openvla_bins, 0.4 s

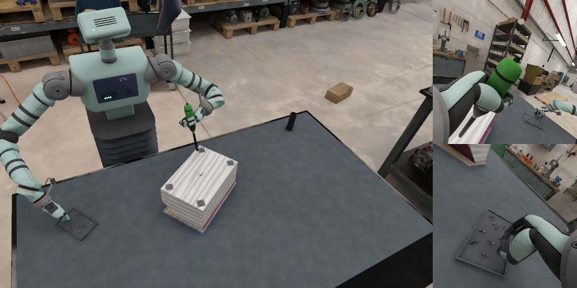R -627 314 1239, 8 60 79, 76 48 -44, 0, tips 15 34 89, 16 45 91, 5 38 52. L -147 -90 1253, -91 41 -1, -23 -50 83, 0, tips 13 -35 102, 18 -40 103, 4 -39 102. Base. Camera 1151, 5 -72 -69

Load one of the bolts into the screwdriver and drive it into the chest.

149 113 115 129 118 117 0 128 128 128 128 128 128 128 128 128 91 138 129 93 170 124 0 128 128 128 128 128 128 128 128 128 128 128 128
